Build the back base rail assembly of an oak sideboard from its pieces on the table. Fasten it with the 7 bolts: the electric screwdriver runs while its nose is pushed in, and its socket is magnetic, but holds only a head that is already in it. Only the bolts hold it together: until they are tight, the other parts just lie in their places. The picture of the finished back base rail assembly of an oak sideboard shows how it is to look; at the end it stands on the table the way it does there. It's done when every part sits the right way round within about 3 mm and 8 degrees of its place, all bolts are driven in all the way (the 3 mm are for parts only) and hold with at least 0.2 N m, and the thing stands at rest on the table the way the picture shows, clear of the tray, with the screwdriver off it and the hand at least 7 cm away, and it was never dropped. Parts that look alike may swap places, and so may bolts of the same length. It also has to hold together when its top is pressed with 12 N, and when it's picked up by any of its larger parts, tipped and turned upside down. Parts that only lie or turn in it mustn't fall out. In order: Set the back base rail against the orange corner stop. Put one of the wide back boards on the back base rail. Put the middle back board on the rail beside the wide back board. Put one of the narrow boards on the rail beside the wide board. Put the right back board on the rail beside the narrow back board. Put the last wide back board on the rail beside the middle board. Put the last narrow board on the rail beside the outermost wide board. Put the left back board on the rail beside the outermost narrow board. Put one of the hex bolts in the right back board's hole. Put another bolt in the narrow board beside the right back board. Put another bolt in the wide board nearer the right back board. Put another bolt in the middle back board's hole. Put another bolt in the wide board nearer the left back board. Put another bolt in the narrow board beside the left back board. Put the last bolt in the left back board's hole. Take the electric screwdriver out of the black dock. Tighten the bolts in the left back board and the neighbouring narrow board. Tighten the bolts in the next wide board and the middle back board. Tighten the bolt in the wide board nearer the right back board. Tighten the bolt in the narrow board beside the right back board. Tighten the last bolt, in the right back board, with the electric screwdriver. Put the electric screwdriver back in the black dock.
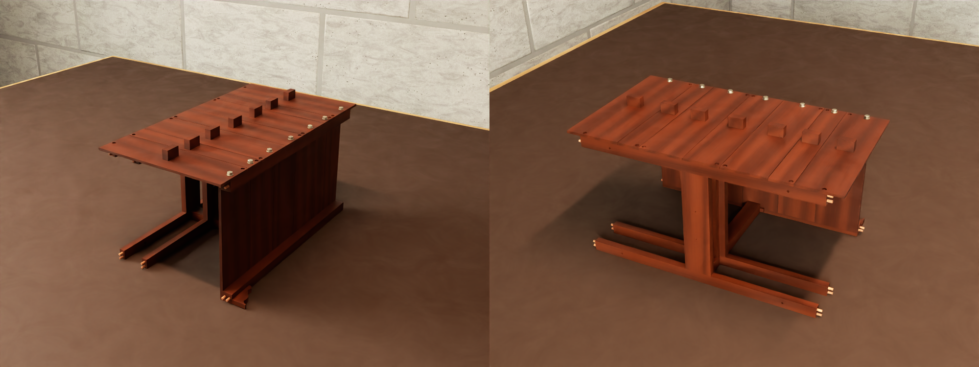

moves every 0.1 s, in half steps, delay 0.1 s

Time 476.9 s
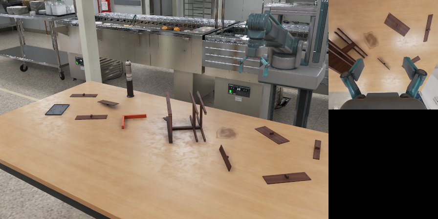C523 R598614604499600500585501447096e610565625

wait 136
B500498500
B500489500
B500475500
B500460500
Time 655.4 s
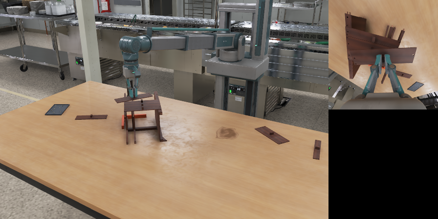C523 R465635604500600501407501463007e479582624

R551540428501538498500
R529546459
R514544481
R506530494
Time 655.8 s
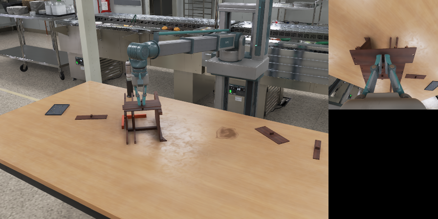C523 R474640591501600501401501485007e487586612

hold
hold
hold
hold
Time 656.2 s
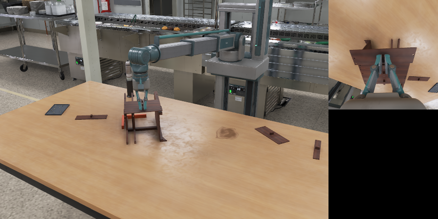C523 R475643591501600501401501487007e487590611

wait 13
R499502502499500502500
R499504502
R499508502499502504500
R499512502
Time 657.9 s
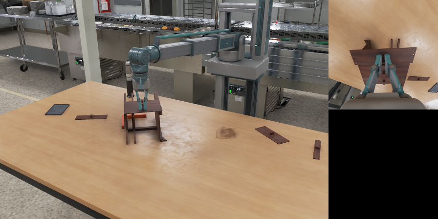C523 R475644591501600501401501487007e487590612

R499514502
R501512502
R501510502
R499510502
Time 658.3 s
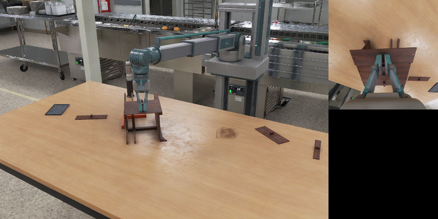C523 R475646591500600500401500487007e488591612

R500508500
R500508500
hold
hold
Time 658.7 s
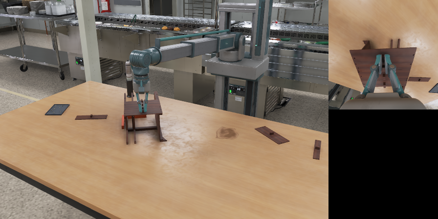C523 R475647591499600500401500487007e488593612

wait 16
R500504500502500501519
hold
R500500500
hold
